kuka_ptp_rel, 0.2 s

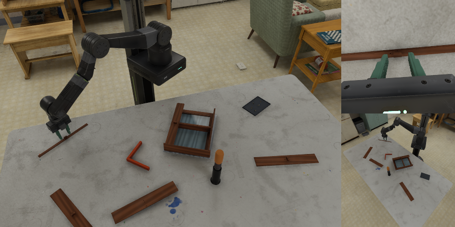R joints 89 81 39 0 60 90, 10 -707 35, 0 0 -100, -1 100 0, 42. Torso joints 543. Base. Camera 1132 -987 1172, -50 49 -71, 72 69 -3

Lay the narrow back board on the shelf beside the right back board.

PTP_REL {A1 0.01, A2 1.10, A3 -0.71, A4 0.00, A5 -0.40, A6 -0.01}
